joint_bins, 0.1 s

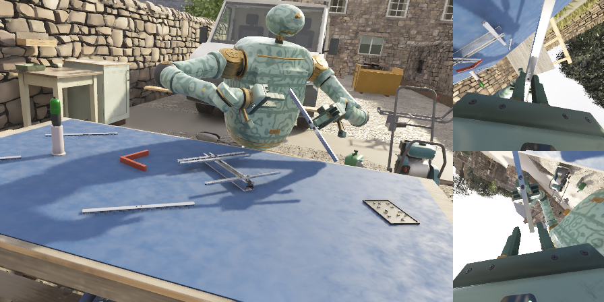R joints 68 76 -64 102 -34 80 21, 447 -238 283, -4 100 -6, -73 -7 -67, 34. L joints 59 25 -62 109 -124 34 118, 498 -100 212, 28 -94 -20, 73 7 68, 14. Torso joints 256. Base. Camera 1344 -935 457, -82 48 -31, 47 88 9

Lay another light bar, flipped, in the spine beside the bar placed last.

128 125 128 126 128 132 125 78 128 128 128 128 128 128 128 0 128 128 128 128
